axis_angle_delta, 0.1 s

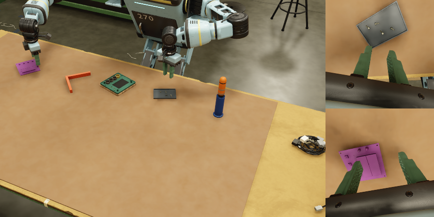R 554 -482 87, -9 -11 -99, 60 79 -14, 66. L 430 220 114, 0 0 -100, -29 -96 0, 29. Base. Camera 1850 788 1161, -71 -30 -64, -40 92 2

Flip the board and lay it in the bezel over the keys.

right position: 0.4 -4.0 -0.9; rotation: -0.83 -0.53 0.18 0.3
left position: 0.0 0.0 0.0; rotation: 0.58 0.81 0.10 0.1
